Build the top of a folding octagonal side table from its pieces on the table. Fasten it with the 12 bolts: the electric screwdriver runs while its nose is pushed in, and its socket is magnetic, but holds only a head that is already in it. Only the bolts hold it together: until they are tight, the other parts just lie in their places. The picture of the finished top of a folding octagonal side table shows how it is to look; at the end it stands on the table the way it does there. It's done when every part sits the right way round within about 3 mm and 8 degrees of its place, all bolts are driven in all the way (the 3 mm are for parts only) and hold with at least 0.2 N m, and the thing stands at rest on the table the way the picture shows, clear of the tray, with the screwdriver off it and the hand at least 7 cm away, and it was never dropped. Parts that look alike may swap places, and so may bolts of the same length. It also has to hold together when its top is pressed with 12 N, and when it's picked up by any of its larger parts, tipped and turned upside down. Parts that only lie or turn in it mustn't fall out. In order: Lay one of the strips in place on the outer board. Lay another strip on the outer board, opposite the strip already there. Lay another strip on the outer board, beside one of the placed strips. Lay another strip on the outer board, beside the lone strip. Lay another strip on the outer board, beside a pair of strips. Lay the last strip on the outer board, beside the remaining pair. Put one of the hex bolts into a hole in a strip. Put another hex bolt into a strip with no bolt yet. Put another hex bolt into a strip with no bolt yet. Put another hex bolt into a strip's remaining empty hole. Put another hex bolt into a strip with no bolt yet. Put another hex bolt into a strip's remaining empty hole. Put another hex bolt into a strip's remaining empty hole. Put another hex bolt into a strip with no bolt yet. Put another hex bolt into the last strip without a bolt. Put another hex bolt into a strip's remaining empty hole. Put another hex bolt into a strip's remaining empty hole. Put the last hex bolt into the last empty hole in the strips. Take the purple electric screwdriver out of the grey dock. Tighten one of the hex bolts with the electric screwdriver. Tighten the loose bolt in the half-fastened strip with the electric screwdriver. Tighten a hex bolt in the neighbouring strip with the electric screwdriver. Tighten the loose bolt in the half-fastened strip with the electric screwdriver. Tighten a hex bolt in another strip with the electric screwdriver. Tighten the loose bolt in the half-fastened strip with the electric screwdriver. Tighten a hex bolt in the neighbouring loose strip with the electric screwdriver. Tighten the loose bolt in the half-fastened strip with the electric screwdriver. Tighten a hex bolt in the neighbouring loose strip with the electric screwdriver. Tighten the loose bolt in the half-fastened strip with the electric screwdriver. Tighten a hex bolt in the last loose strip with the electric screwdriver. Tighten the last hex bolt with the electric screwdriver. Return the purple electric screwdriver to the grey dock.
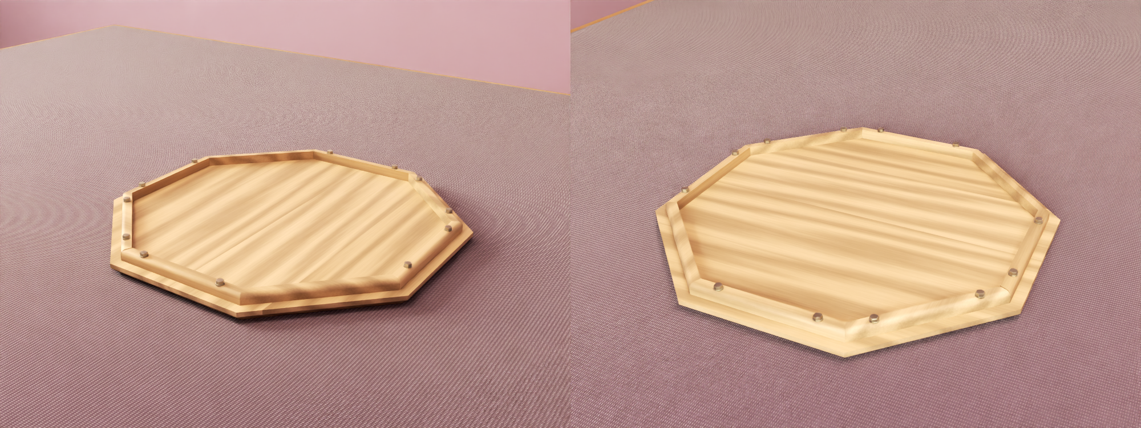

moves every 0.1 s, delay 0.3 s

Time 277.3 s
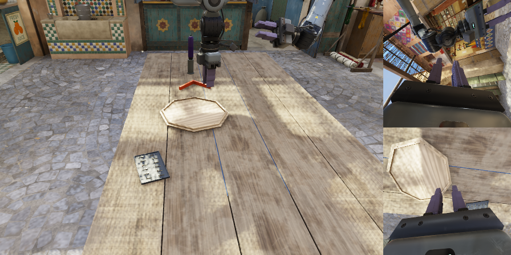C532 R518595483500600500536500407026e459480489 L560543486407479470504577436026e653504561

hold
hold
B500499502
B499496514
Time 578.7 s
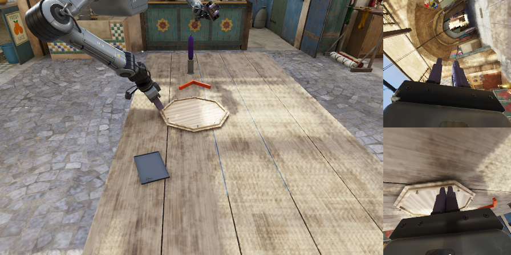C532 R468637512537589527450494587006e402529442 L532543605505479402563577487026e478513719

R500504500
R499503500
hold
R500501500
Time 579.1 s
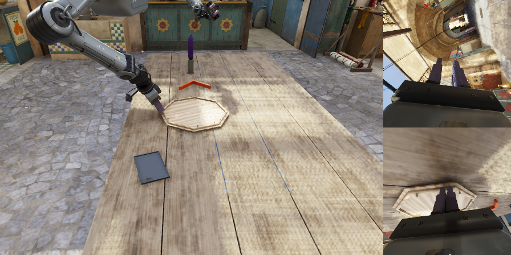C532 R468639511537589527450494587006e401531443 L532543605505479402563577487026e478513719

R500501500
R500501500
hold
R500501500
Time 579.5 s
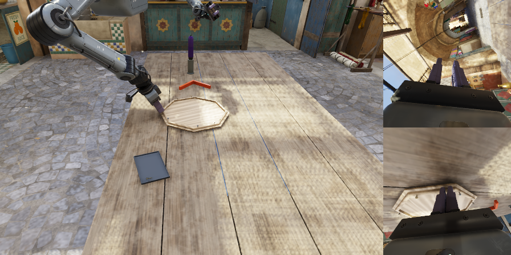C532 R468640512537589527451494587006e401532443 L532543605505479402563577487026e478513719

hold
hold
R500501500
hold
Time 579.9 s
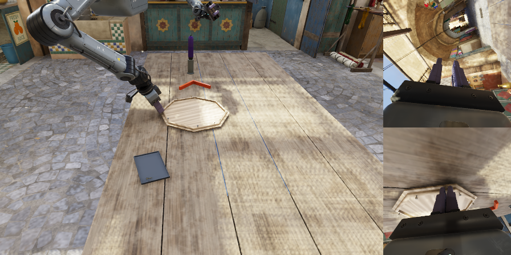C532 R468640512537589527450494587006e401532444 L532543605505479402563577487026e478513719

R500501500
hold
R500501500
R500502500
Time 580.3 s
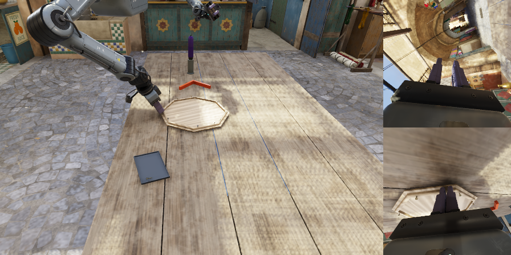C532 R468641512537589527451494587006e401532444 L532543605505479402563577487026e478513719

R499503500
R499503500
R500503500
R500502500500500500514
R500501500500500500510
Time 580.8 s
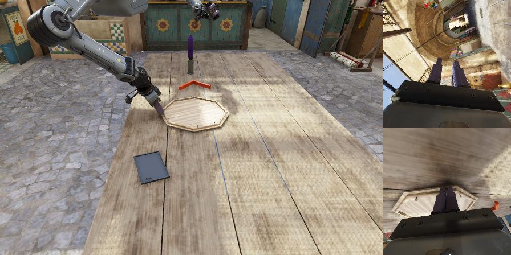C532 R468641512537589527450494587006e401533444 L532543605505479402563577487026e478513719

hold
hold
hold
hold
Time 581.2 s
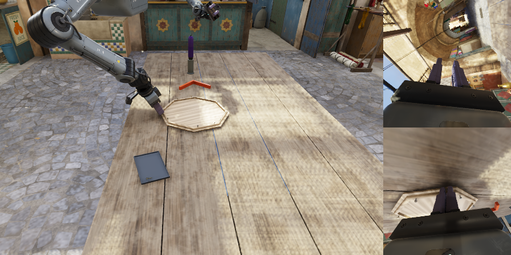C532 R468642512537589527450494587006e400534444 L532543605505479402563577487026e478513719

hold
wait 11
R500498500
R500494500
R501490498499499500494
